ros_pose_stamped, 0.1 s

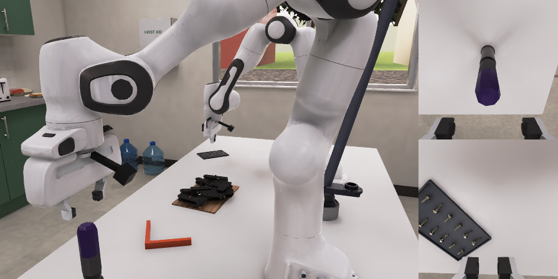R 541 -418 107, 0 0 -100, -5 100 0, 18. L 417 648 280, 0 0 -100, 0 100 0, 64. Camera 18 1080 545, 33 -91 -26, -94 -34 -1
right_pose: {position: {x: 0.5414, y: -0.4185, z: 0.1068}, orientation: {x: 0.024, y: -1.000, z: -0.002, w: 0.000}}
right_gripper: {position: 0.0177}
left_pose: {position: {x: 0.4170, y: 0.6479, z: 0.2803}, orientation: {x: -0.001, y: 1.000, z: 0.002, w: 0.000}}
left_gripper: {position: 0.0638}

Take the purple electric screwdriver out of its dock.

right_pose: {position: {x: 0.5490, y: -0.4408, z: 0.1061}, orientation: {x: -0.094, y: -0.996, z: -0.002, w: 0.000}}
left_pose: {position: {x: 0.4169, y: 0.6479, z: 0.2803}, orientation: {x: -0.001, y: 1.000, z: 0.002, w: 0.000}}
